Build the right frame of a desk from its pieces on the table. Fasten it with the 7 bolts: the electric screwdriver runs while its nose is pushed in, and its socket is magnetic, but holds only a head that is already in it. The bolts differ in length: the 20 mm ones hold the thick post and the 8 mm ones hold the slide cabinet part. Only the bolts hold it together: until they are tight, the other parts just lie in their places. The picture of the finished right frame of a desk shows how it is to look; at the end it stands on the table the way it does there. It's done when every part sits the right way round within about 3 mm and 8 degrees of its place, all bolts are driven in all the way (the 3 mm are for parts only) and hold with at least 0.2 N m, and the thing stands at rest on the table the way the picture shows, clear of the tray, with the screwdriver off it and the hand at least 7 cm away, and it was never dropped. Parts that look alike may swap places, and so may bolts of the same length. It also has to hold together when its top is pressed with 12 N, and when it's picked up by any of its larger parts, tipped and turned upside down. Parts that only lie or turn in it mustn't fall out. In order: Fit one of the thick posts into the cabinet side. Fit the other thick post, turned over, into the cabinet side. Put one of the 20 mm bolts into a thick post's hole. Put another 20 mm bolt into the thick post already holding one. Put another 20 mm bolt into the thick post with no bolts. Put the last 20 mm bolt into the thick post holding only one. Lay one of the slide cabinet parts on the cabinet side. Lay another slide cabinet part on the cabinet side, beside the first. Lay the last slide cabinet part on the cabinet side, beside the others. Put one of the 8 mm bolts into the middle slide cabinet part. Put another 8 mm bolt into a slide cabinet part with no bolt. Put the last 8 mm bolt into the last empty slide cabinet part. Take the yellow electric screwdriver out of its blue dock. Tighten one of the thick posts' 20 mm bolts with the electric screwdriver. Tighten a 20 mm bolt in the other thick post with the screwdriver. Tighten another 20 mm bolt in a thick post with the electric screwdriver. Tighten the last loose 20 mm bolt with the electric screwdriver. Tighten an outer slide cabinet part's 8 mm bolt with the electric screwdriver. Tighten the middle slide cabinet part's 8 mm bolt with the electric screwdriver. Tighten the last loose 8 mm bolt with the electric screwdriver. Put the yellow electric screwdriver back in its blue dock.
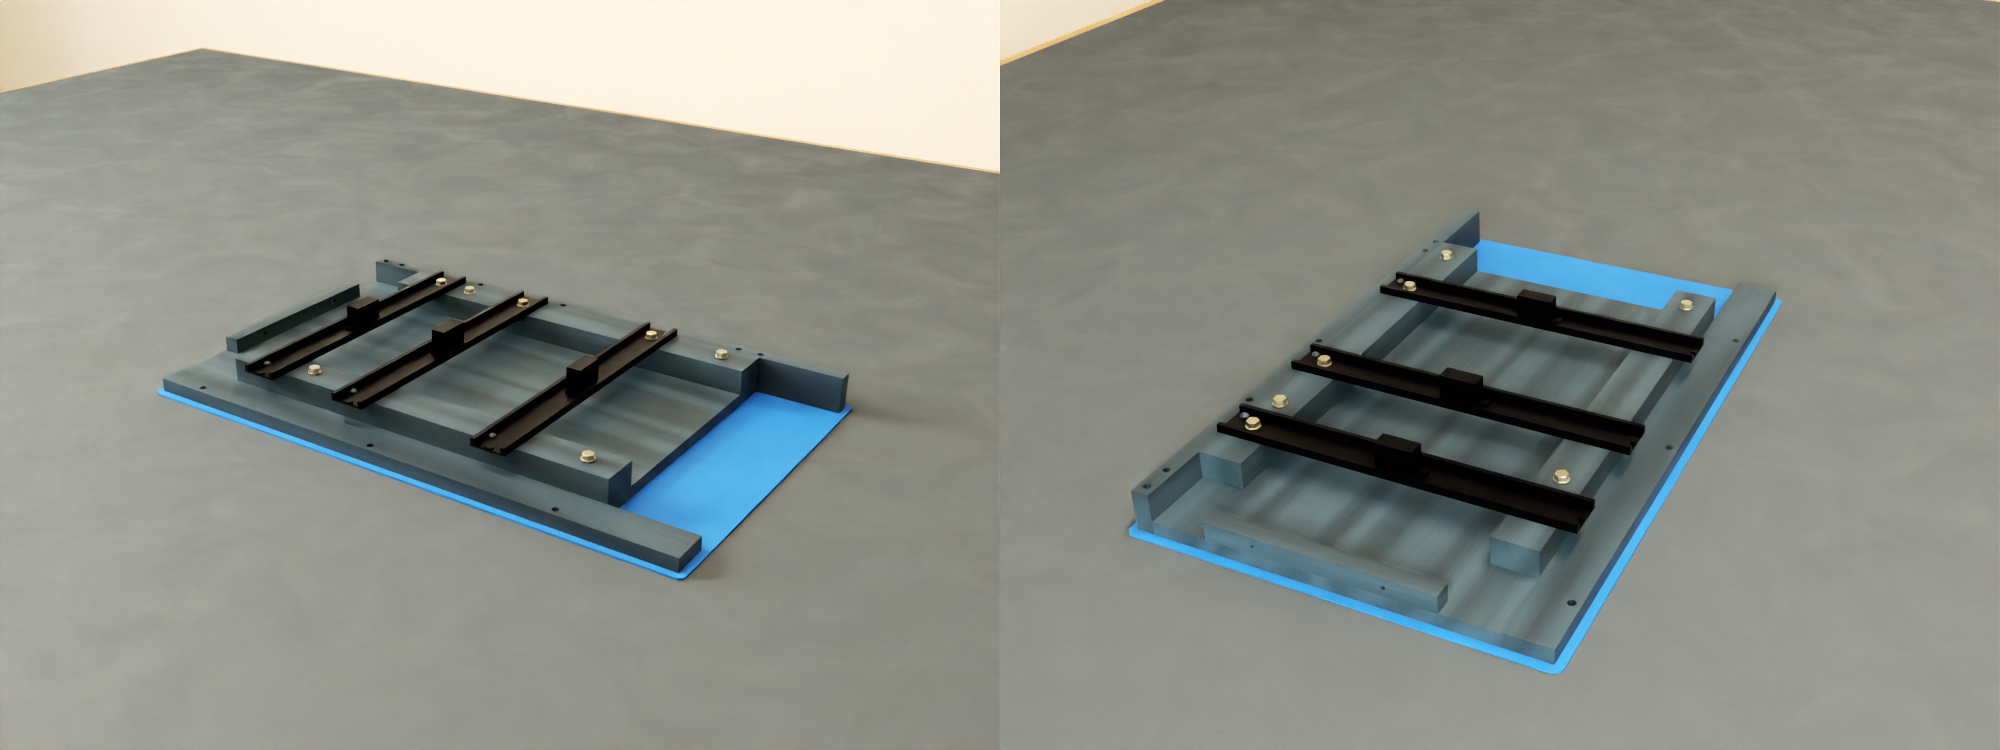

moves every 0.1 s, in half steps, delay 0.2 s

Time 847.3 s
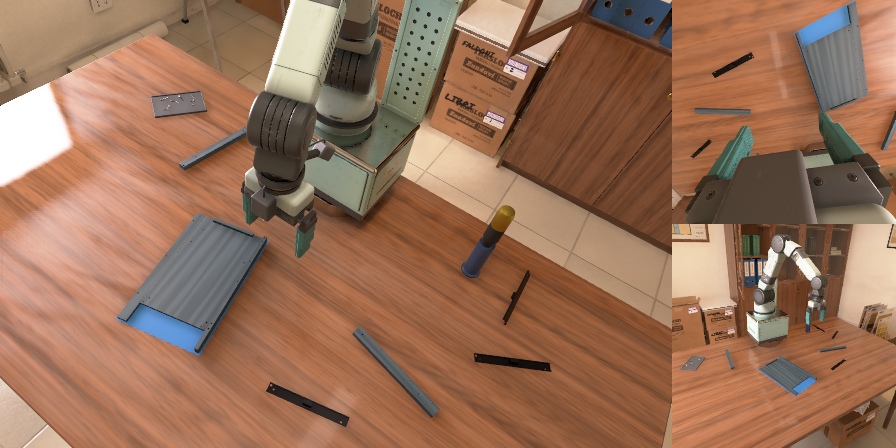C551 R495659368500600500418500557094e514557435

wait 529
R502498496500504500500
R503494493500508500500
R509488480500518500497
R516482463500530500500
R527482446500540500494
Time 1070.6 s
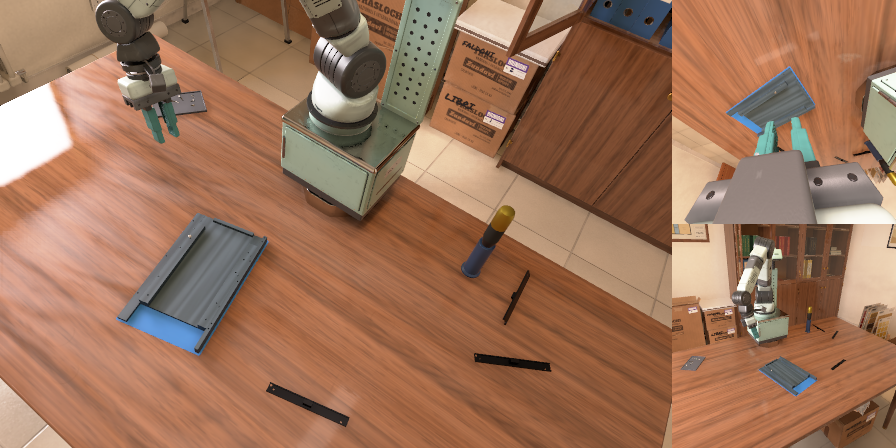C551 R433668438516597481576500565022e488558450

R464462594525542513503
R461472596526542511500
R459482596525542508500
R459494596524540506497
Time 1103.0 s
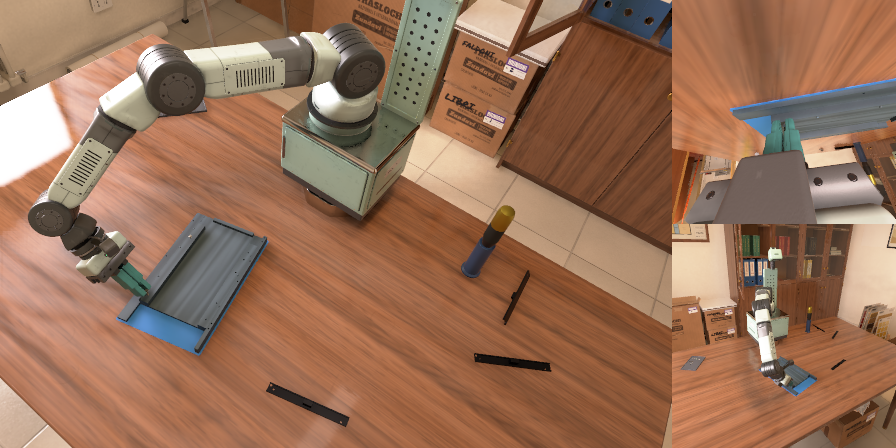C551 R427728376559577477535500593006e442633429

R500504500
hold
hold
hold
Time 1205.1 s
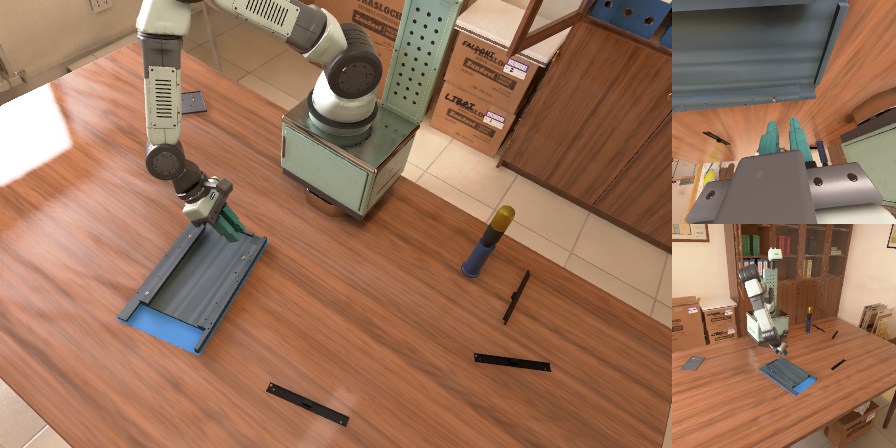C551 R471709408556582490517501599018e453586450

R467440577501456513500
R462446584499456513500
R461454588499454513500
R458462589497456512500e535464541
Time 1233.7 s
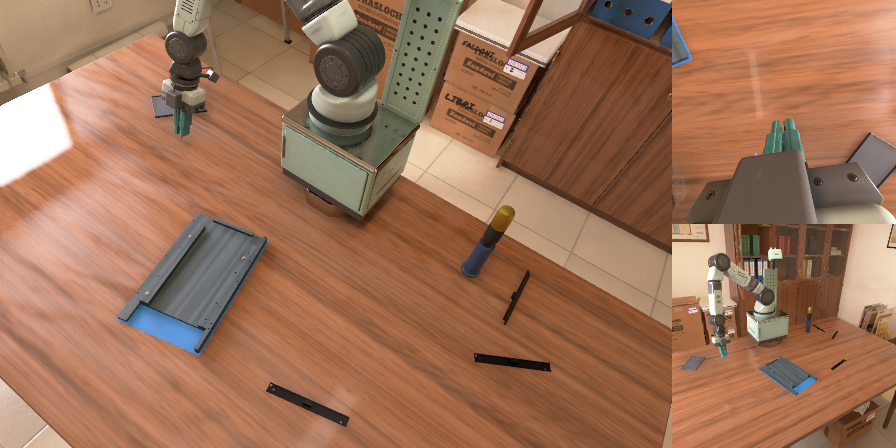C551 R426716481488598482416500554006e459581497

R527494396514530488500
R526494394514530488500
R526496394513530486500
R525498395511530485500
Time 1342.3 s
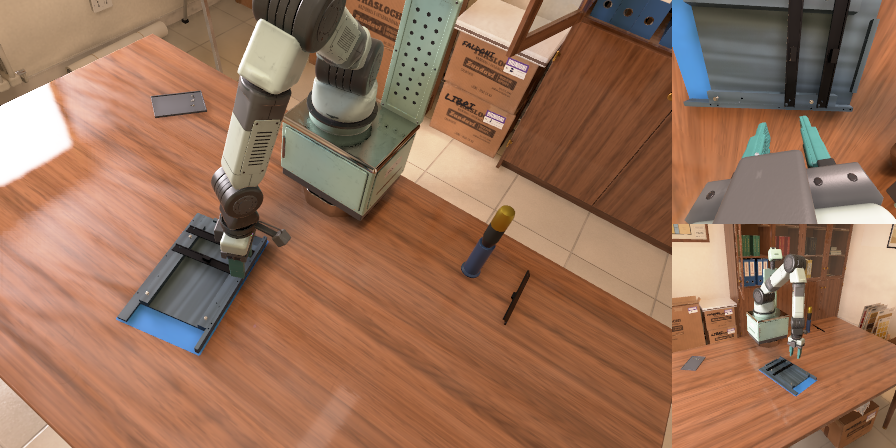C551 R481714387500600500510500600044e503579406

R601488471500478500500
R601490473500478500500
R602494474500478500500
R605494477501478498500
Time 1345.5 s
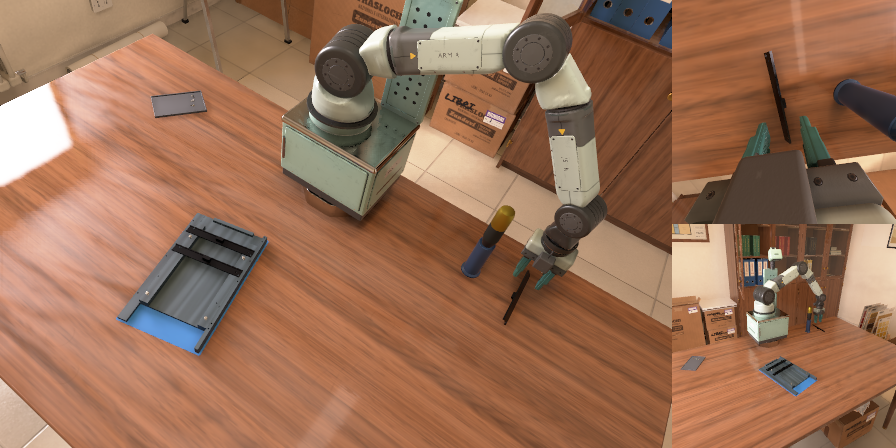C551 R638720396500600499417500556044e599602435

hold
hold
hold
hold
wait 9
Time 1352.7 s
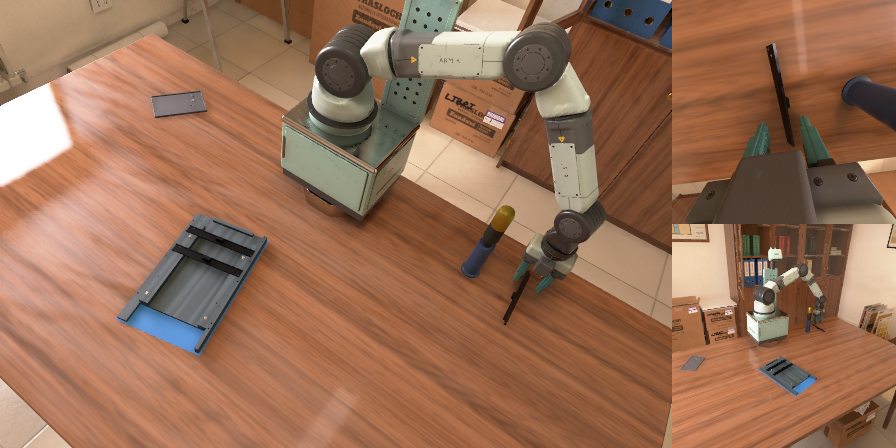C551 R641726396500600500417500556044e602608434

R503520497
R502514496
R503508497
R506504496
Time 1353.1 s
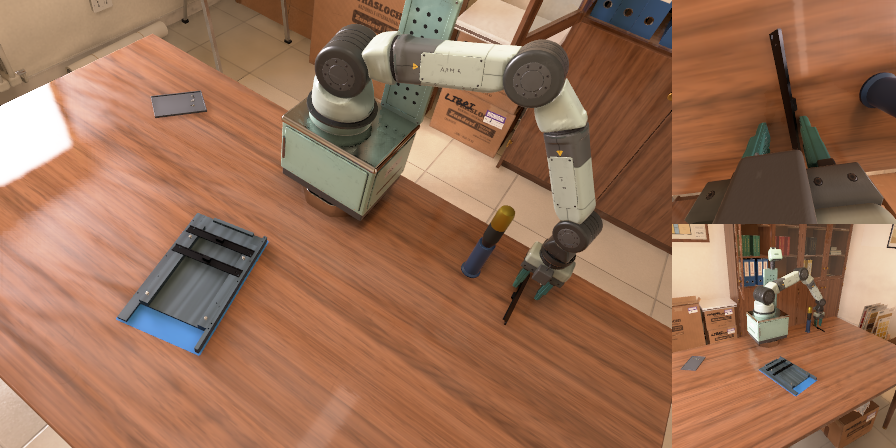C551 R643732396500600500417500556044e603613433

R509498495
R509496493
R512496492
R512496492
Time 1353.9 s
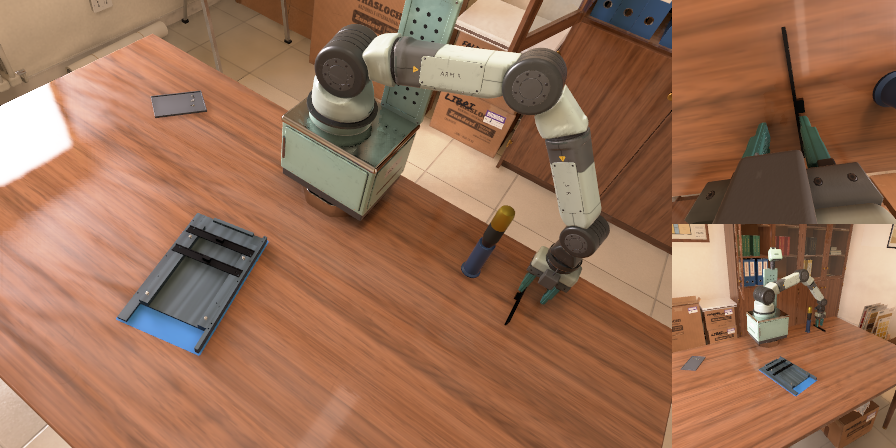C551 R647732393500600499417501556044e604616433

R492468499
R481454503
R479456504
R483468504
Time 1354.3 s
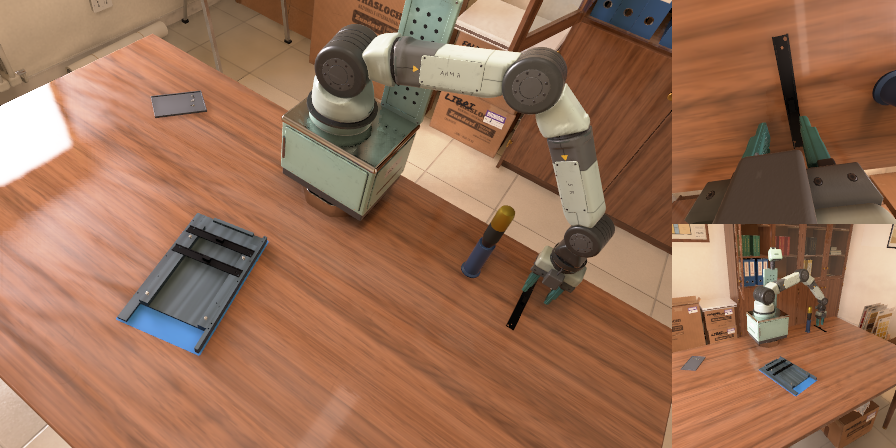C551 R647727393500600499417501556044e602611433

R490484502502500501500
R496494500
hold
hold
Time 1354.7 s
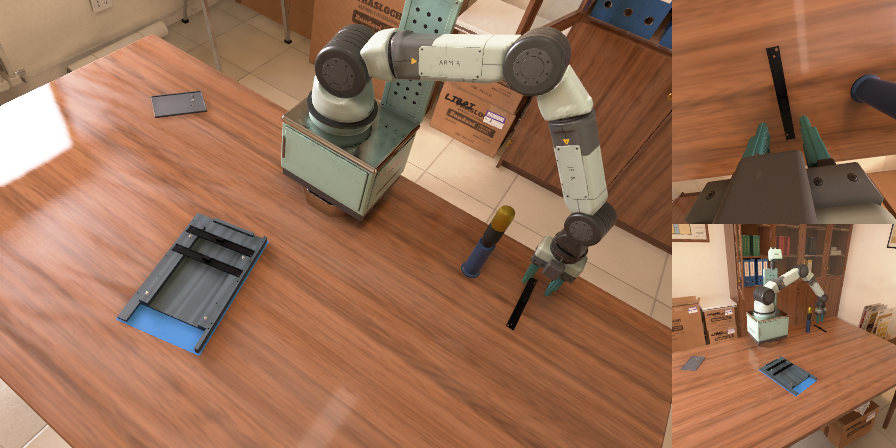C551 R643721393500600500417500556044e600606434

hold
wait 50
R500506500500500500496
R498514499
R497528497500500500491
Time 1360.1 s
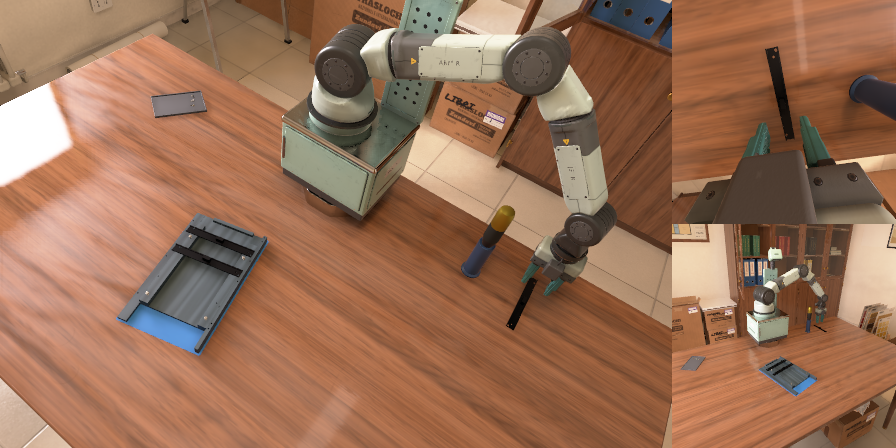C551 R643722393500600500417500556044e600606433

R497540497
R497544497
R497536497
R499526497
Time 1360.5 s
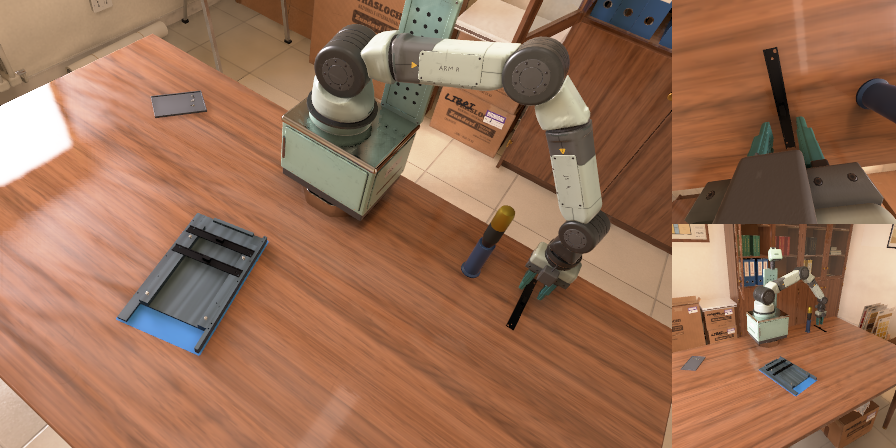C551 R643729393500600500417500556035e602612432

R500518500
R500516500500500500503
R500512500
R500510500
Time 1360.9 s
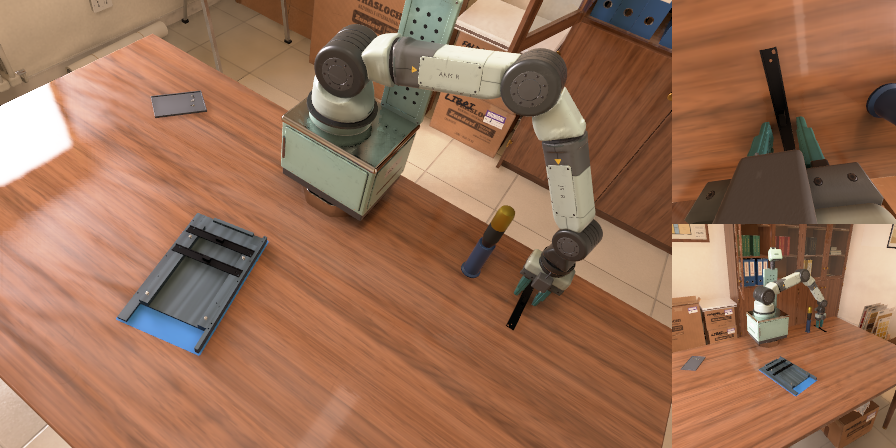C551 R643734392500600500417500556035e602615431

R500506500500500500496
R500506500
hold
R499502502
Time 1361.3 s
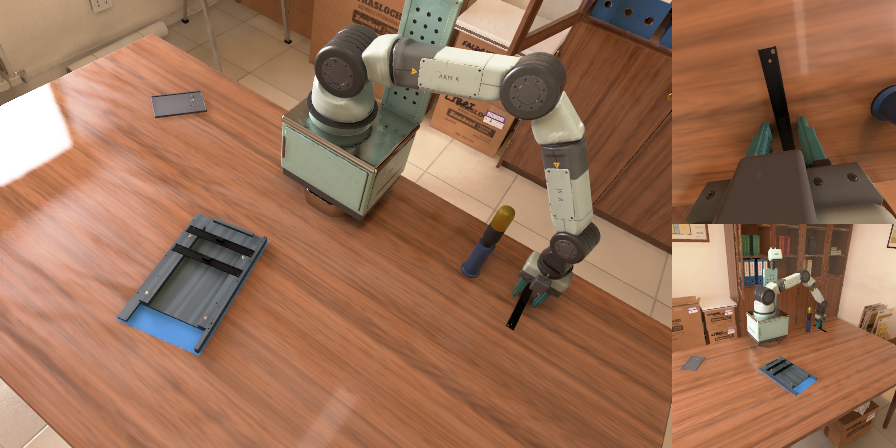C551 R643735392500600500417500556036e603616430

R499502502500498500466
hold
R500502500500500500500
hold
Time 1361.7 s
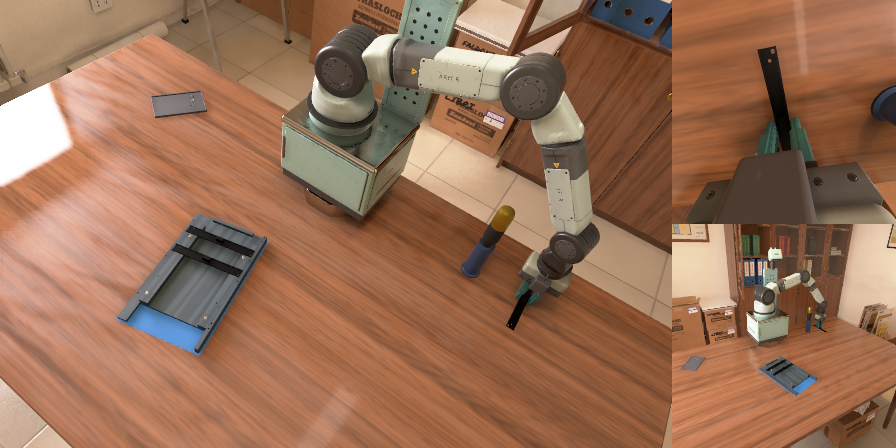C551 R643735392500600500417500556018e603616430

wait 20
R500500500
R500494500
R496486498500498500500
R487470490500492500500
R472460479500486500500
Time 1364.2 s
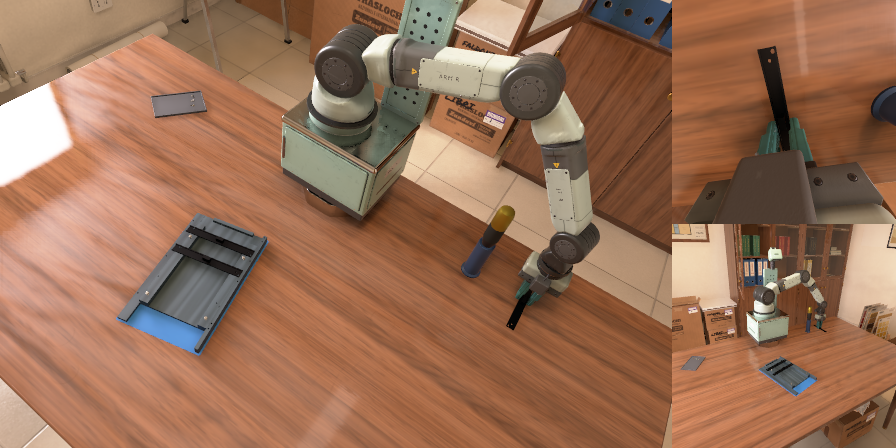C551 R642735392500600500417500556018e602615430

R451454466500478500500
R432456456500474500500
R417464449500474500500e453452463
R407472447500474500500
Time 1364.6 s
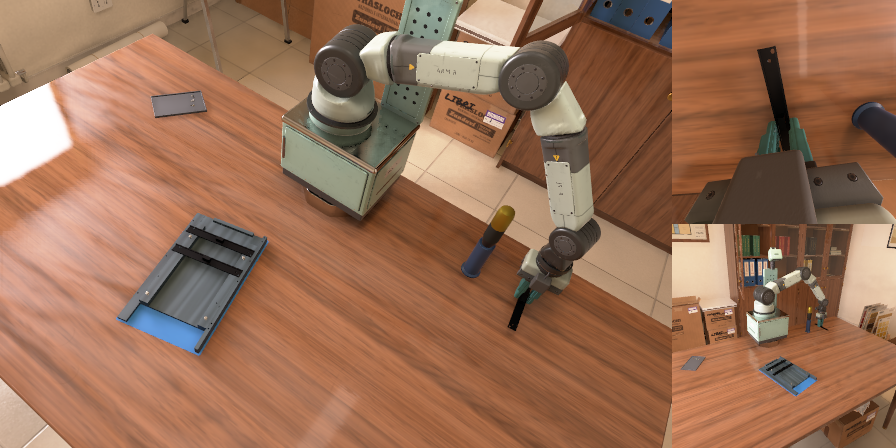C551 R635727387500600500411500545018e596606426

R404478450500474500500
R405482453500476500500
R401484456501478503500
R402486460501478503500
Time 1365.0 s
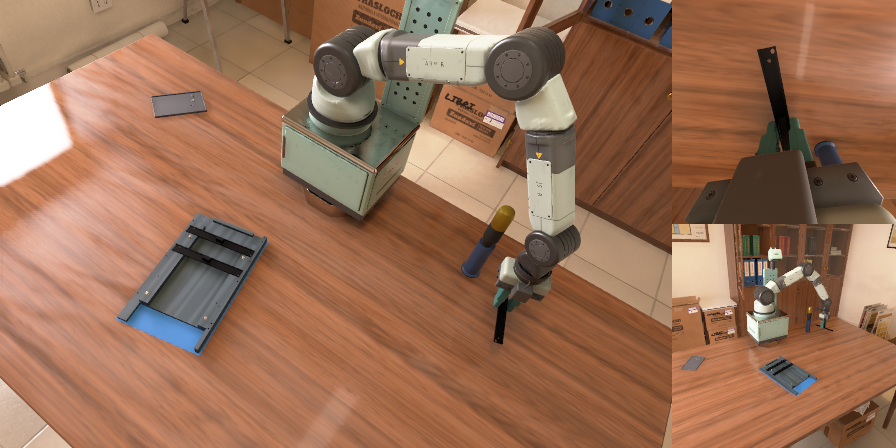C551 R616721377501600500404501527018e584597416

R398486463500478500500
R399490468500478500500
R393490470500478500500
R395492475500478500500
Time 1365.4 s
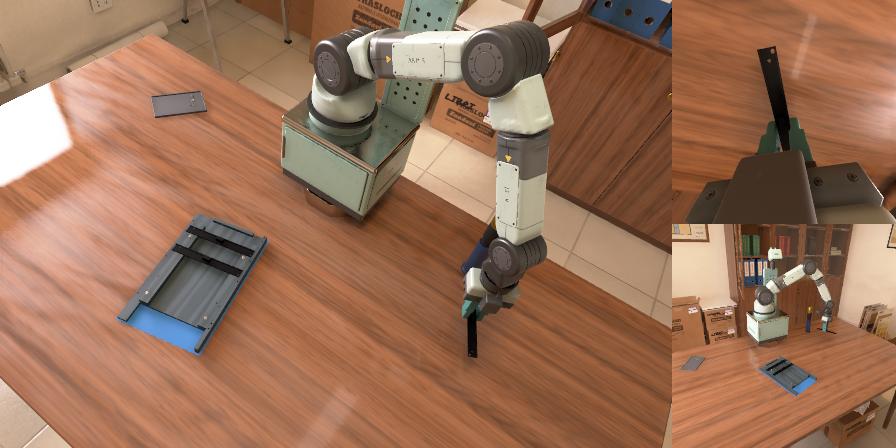C551 R594718368500600500401500511018e570592408

R390492477500478500500
R390494482500476500500
R387492484499476502500
R390494488499476502500
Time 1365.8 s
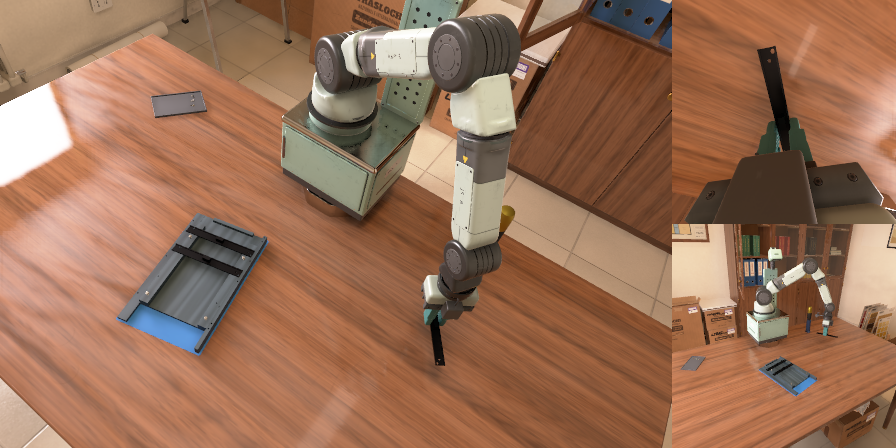C551 R572716363500600500400500495018e553587402

R385494490500476500500
R389496494502478501500
R389496496502476501500
R390498497500476500500
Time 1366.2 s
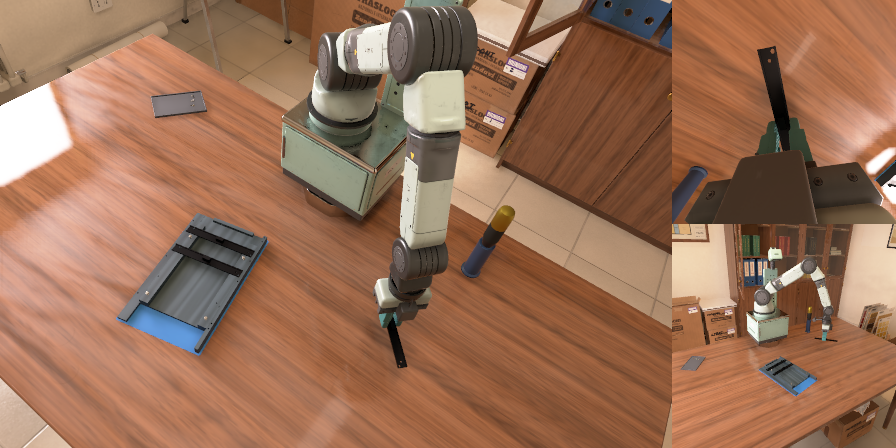C551 R548715361500600500403500477018e536585399

R392498499500476500500
R392500504500476500500
R392500504500474500500
R391500506500474500500
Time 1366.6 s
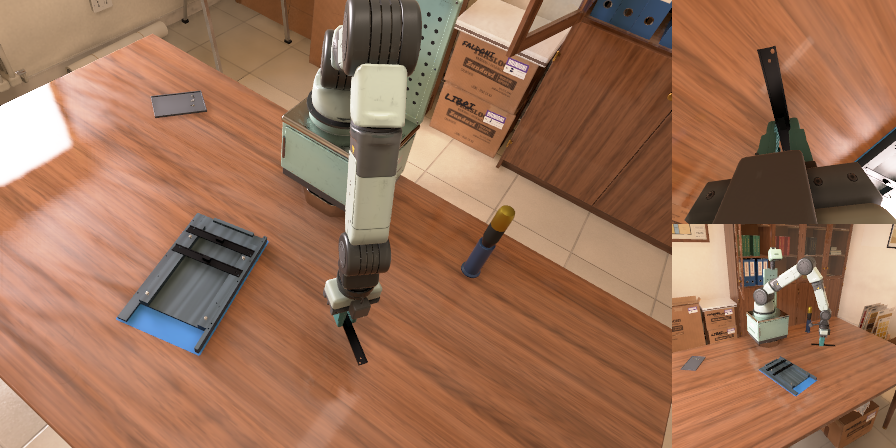C551 R525715361500600500408500460018e518584399

R394502509499476502500
R394502514499476502500
R393502515500474500500
R393504515500474500500
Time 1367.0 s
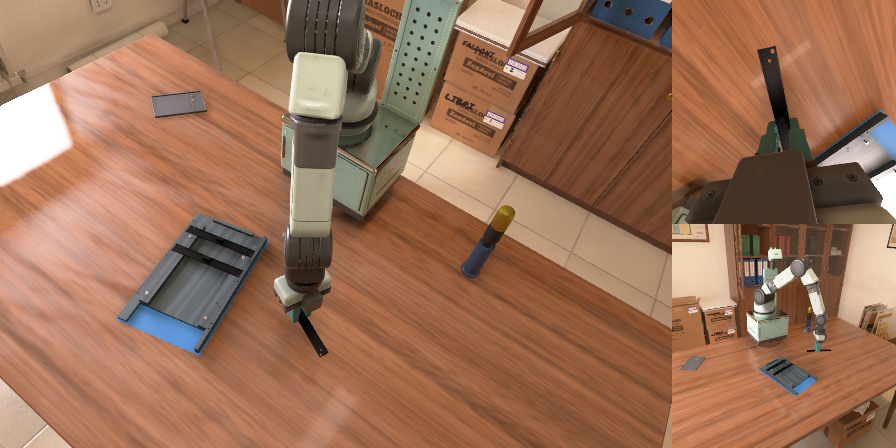C551 R502715363500600500417500444018e501585402

R398504520500476500500
R393504526500474500500
R399506529500474500500
R394510533500472500500
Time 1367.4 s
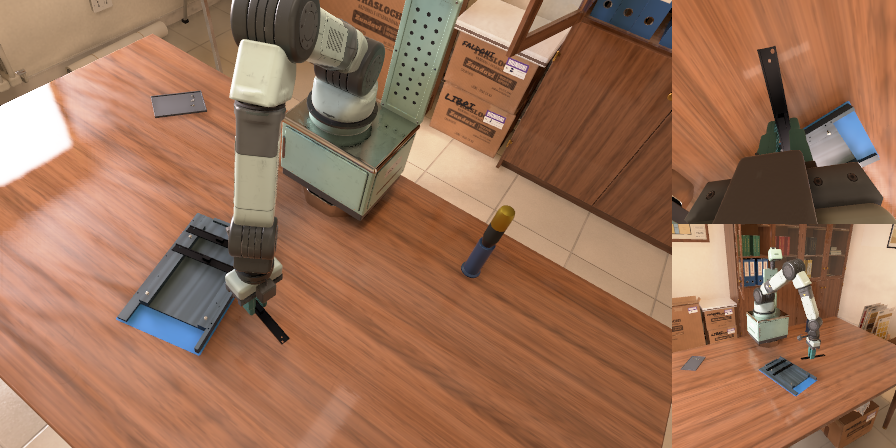C551 R480716367500600500429500429018e484587408

R399512538500470500500
R400514540500470500500
R413520537499470502500
R425530533499470502500
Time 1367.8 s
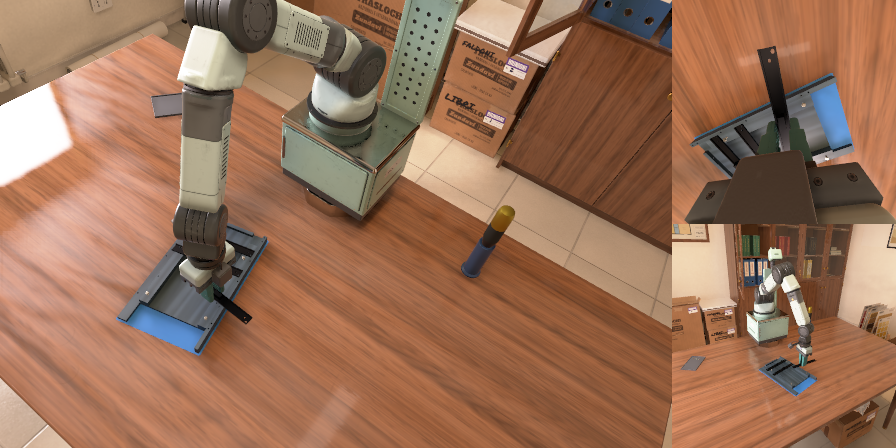C551 R459718374500600500446500416018e468591417

R450536525500476500500
R472536514500486500500
R488528508500492500500
R495518502
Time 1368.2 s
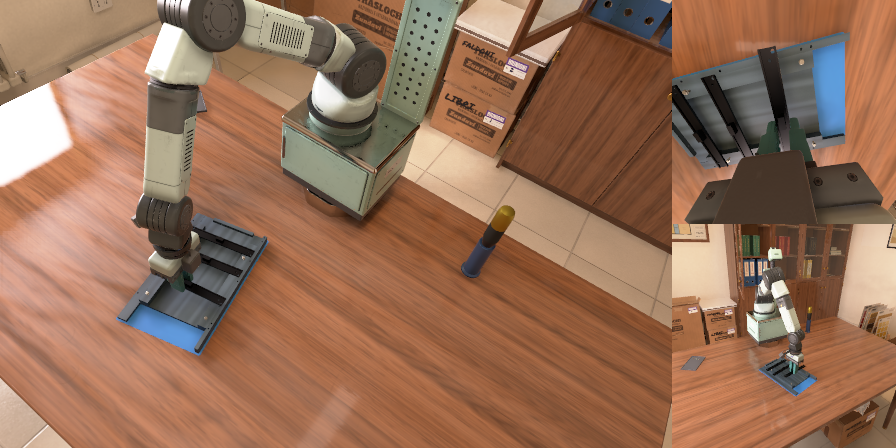C551 R445724380500600500463500407018e459598422

R498508499
hold
hold
hold
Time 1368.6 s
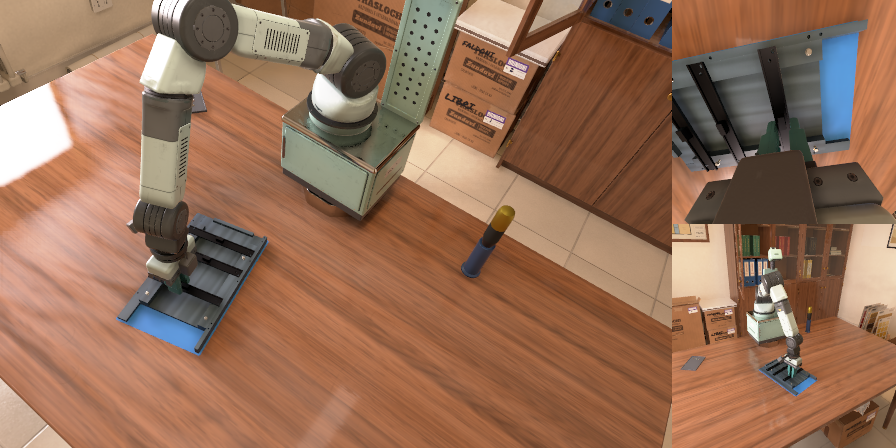C551 R444728381500600500465500406018e458600421

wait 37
R500502500
R500506500
R499508502
R499508502
R500506500499500502500
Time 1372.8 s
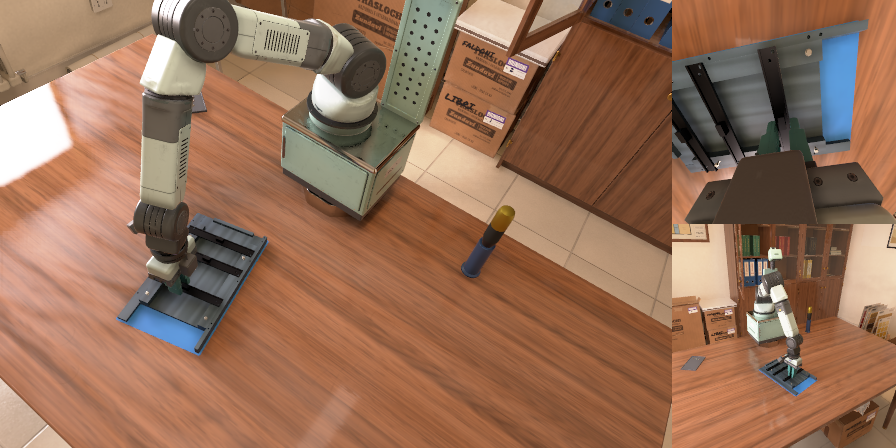C551 R444729381500600500465500406018e458600421

R500506500
hold
R500502500
hold
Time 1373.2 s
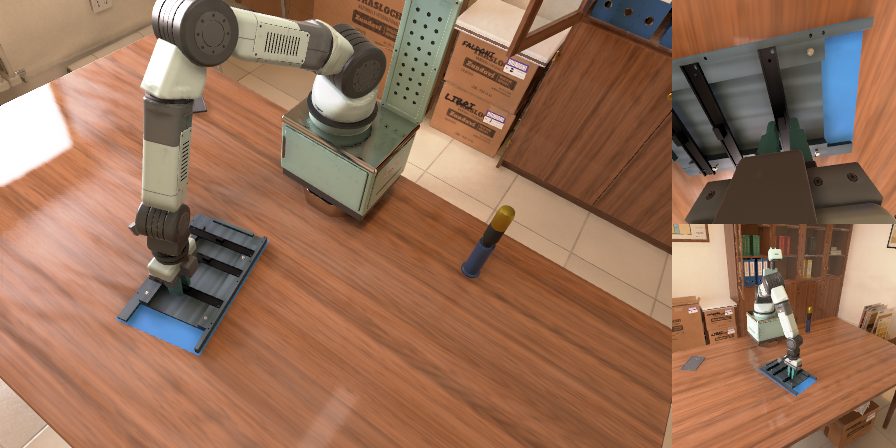C551 R444730381499600500465499406018e458601420

hold
hold
hold
hold
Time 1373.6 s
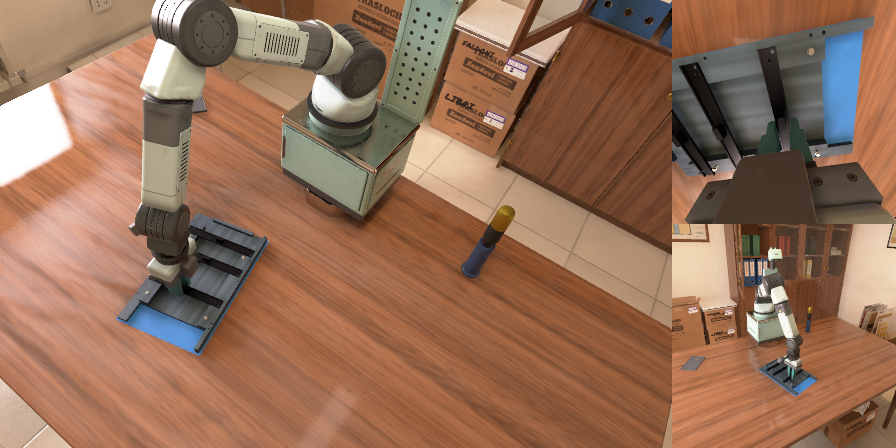C551 R444730381500600500465500406018e458601420

hold
hold
hold
hold
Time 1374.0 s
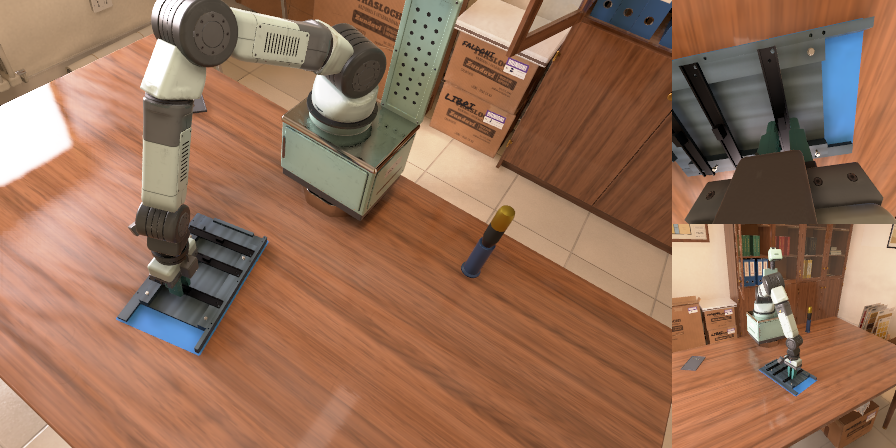C551 R444730381499600500465500406018e458601420

R500502500502500501514
hold
R500502500500500500504
hold
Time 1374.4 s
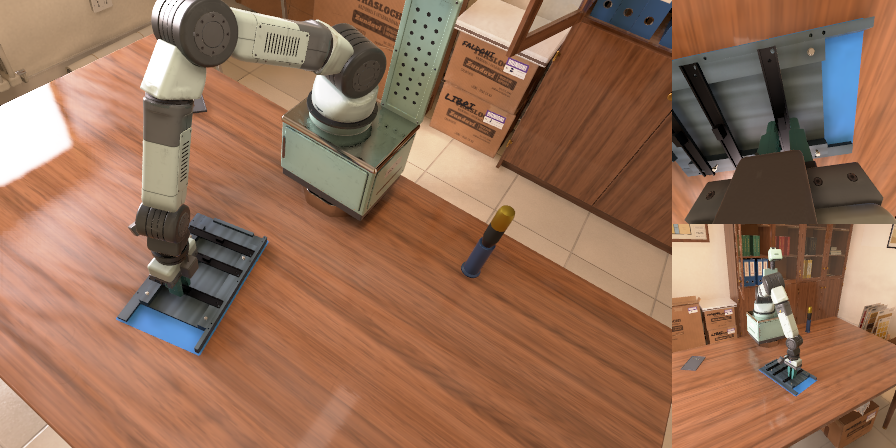C551 R444730381499600500465500406018e458601420

hold
hold
R500498500500500500504
hold
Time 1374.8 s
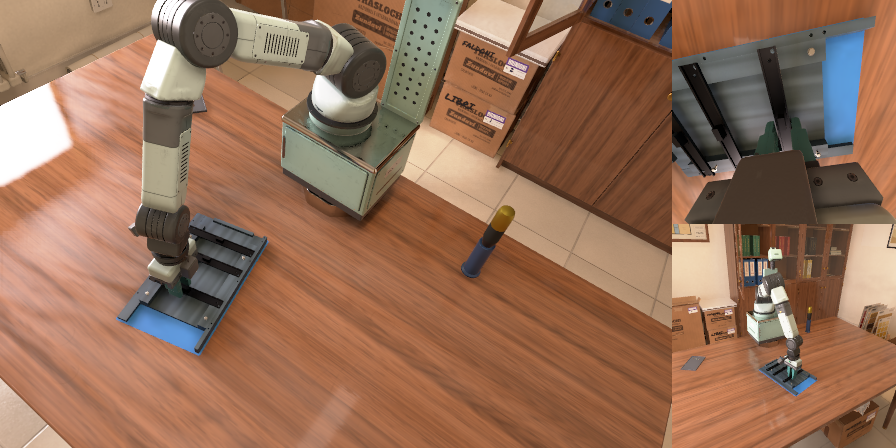C551 R444730381500600500465500406022e458601420

hold
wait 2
R500494500
R500486500500500500511
R500474500
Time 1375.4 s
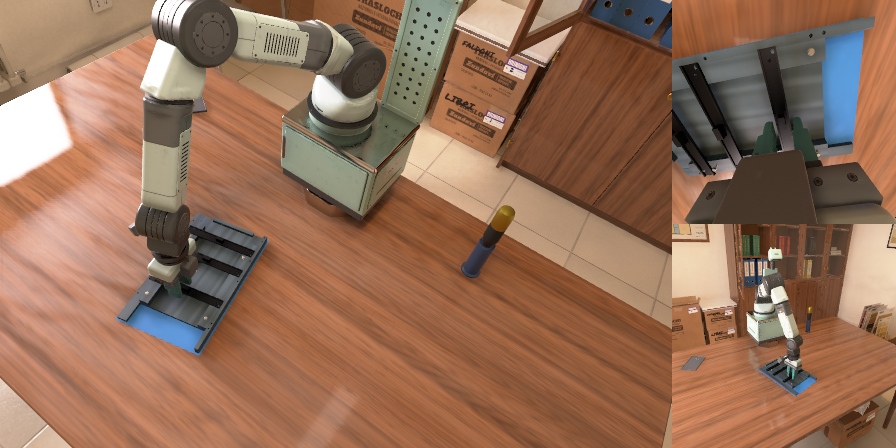C551 R444730381500600500465500406026e458601420

R500470500500500500517
R498474499
R500482500
hold
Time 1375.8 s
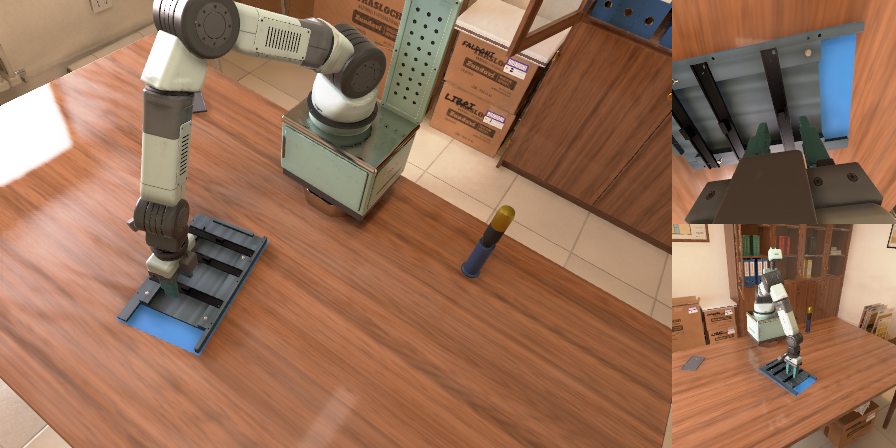C551 R444725381499600500465500406044e459597422

R500498500
hold
hold
hold
hold
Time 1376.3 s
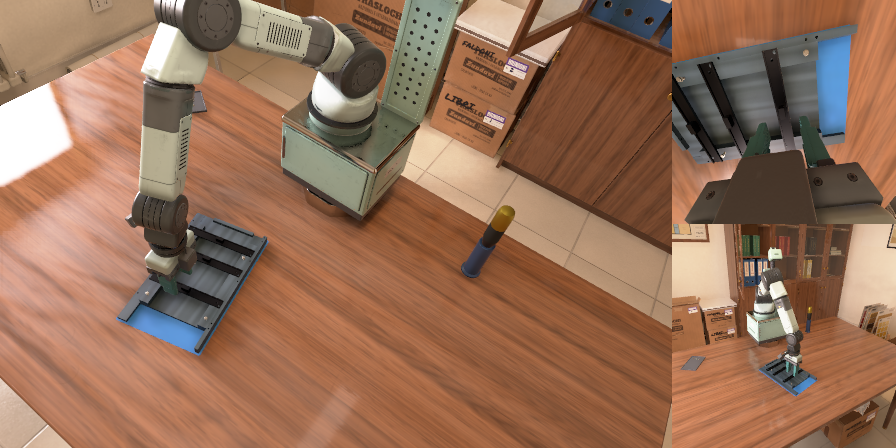C551 R444723381500600500465500406044e459596423

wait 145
R499498502500504500500
R499492506500510496500
R497486518495518491500
R492480538493532486500
R490476559490544483503
R488474575488550482500
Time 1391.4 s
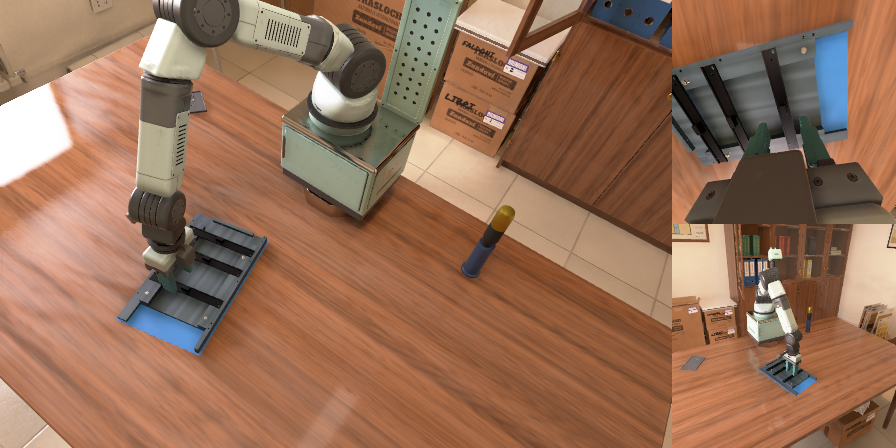C551 R443721384503600498456500410044e456594429

R485476585487552486495
R484482593488552488500
R484486598488550488491
R485488596489548491500
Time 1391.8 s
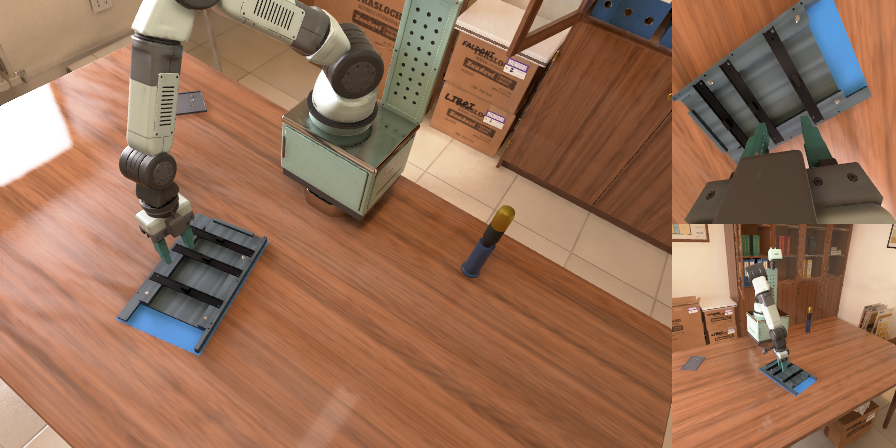C551 R441716400512598486426499432047e451588450

R483490601488548493500
R483490601487546495500
R484492600487544495497
R484494604488546497500
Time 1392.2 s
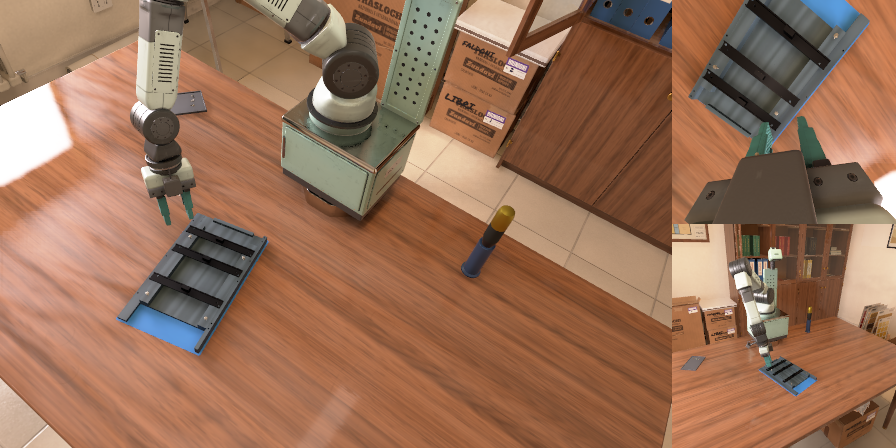C551 R437714421510596473407500462038e450586474

R484496604488546497500
R481496605487544499500
R481498605489544500497
R482498603489544500500
